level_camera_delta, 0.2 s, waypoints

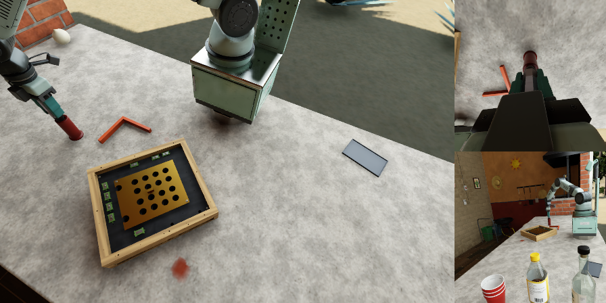R -520 510 463, -1 100 -1, -93 -1 37, 29. Camera 644, 5 84 54, 100 -6 0

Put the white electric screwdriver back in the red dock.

R500503500500500500471
